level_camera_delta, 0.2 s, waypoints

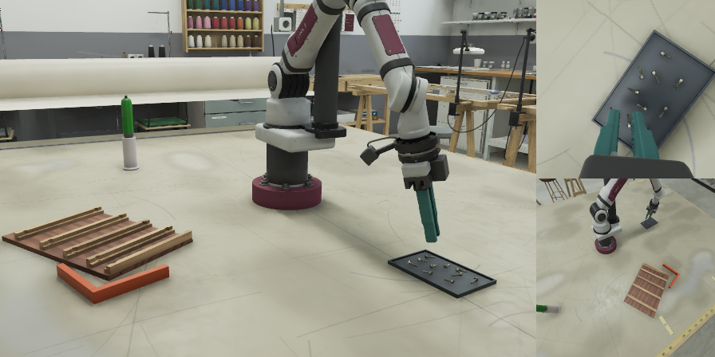R 283 317 822, 26 97 3, -47 15 -87, 12. Camera 379, 0 26 97, 100 0 0

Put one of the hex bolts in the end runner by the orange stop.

R502501515487456474500
